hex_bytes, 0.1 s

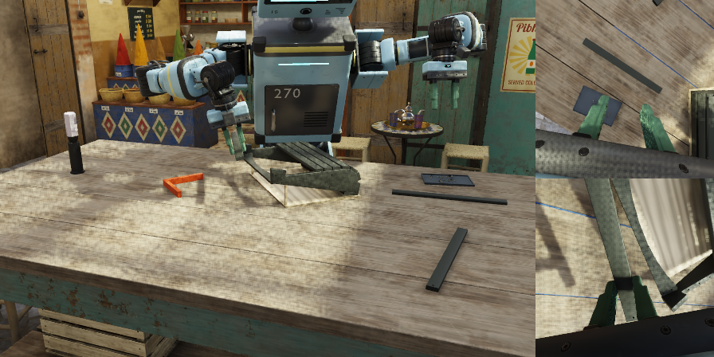R -88 349 1317, 23 97 3, 97 -23 11, 22. L 502 242 1374, 2 97 -26, -100 0 -4, 44. Base. Camera 498, 0 32 95, 100 1 0

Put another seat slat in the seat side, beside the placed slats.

800800800800800800FED8008008008008008009877DD8AE88C
